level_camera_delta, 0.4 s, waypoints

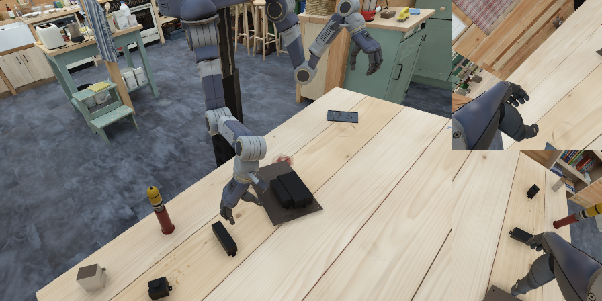R -17 686 542, 32 94 11, -90 34 -28, 90, tips 15 -6 125, 21 100 126, 4 99 126, -13 100 122, -27 99 105. L 484 480 1034, 0 100 0, -53 0 85, 54, tips 15 -12 124, 21 -81 125, 4 -81 126, -13 -82 122, -27 -84 109. Base. Camera 1562, -7 62 78, 99 12 0

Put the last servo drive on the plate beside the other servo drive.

R500500500500500500499t500501500i500499500m500500500r500500500l500500500 L498500500499501500501t500500500i499500500r500500500 B495423502
